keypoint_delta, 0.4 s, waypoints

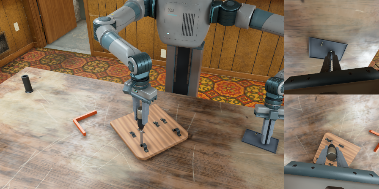R -14 679 804, 0 100 1, -76 0 65, 31. L 551 839 830, -5 95 -30, 98 -1 -19, 7. Base. Camera 857, -1 57 82, 100 1 0

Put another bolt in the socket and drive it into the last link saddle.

R500501499492500507506500495 L500500500494501501508501498 B500500500
